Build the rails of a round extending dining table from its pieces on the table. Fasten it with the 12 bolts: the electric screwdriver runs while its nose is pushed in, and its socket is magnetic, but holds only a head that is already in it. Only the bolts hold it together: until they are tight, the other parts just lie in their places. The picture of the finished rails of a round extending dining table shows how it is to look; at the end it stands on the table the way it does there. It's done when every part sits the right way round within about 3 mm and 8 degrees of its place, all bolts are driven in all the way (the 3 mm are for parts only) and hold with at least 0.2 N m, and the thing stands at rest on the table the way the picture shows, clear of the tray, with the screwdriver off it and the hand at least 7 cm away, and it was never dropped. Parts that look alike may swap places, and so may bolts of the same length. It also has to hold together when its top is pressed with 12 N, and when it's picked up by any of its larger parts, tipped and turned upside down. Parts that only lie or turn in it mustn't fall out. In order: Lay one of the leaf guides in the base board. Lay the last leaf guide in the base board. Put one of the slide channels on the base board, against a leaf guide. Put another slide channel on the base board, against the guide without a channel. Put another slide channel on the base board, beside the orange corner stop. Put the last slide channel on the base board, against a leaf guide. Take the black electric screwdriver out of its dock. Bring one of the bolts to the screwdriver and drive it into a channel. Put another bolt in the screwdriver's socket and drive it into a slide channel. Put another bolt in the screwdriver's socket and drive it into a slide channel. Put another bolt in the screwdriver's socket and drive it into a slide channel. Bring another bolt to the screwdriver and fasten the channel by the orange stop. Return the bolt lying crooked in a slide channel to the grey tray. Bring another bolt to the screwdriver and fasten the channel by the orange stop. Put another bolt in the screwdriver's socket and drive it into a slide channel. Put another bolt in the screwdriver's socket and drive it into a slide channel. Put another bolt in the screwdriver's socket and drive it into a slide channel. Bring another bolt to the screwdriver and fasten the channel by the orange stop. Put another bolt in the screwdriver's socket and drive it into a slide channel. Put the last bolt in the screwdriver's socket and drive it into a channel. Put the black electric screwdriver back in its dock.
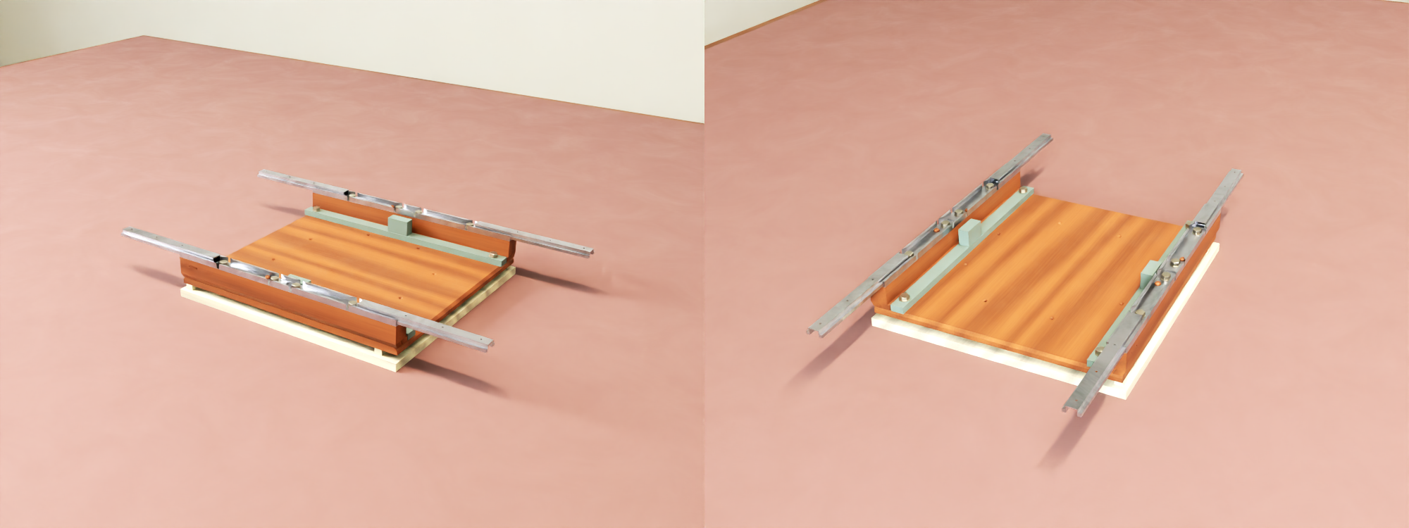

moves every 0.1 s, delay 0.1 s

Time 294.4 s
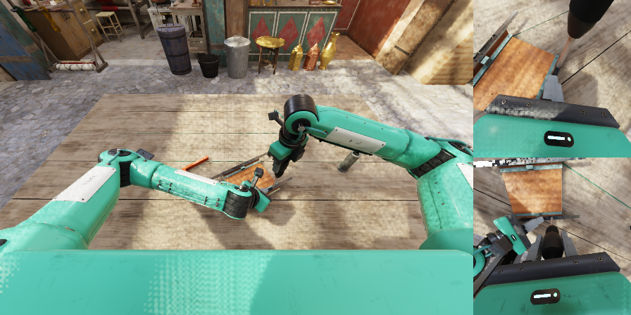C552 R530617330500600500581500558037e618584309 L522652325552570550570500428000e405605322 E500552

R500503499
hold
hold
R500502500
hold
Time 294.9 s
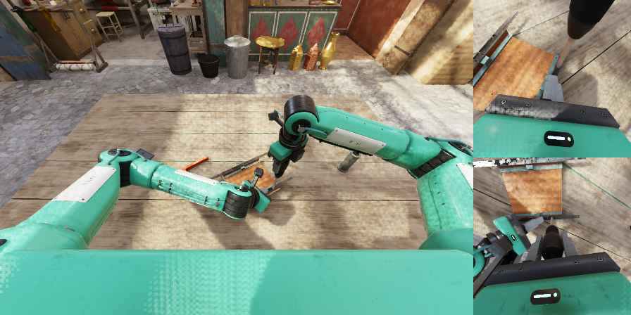C552 R530618330500600500581500558037e618584309 L522652325552570550570500428000e405605322 E500552

hold
R500503500
hold
hold
hold
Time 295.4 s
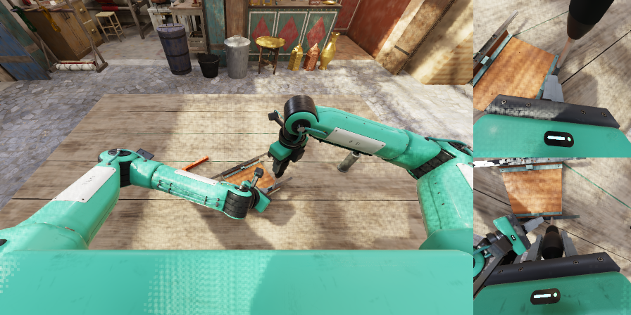C552 R530618330500600500581500558037e618584309 L522652325552570550570500428000e405605322 E500552

hold
hold
hold
R500503499
hold
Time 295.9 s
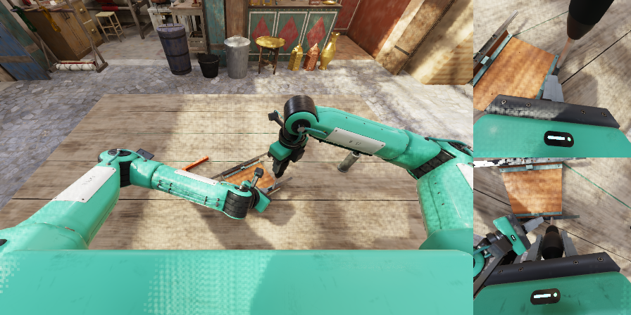C552 R530618330500600500581500558037e618584309 L522652325552570550570500428000e405605322 E500552

hold
hold
hold
R500503500
hold
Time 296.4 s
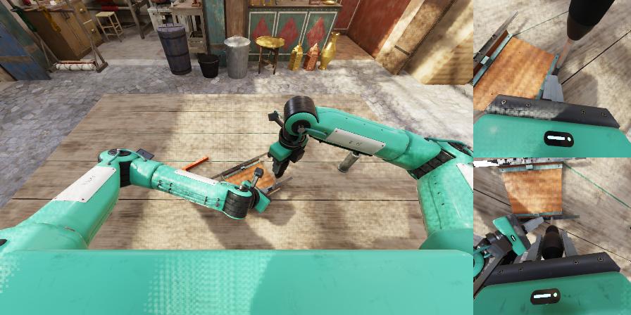C552 R530618330500600500581500558037e618584309 L522652325552570550570500428000e405605322 E500552

hold
hold
hold
R500503500
hold
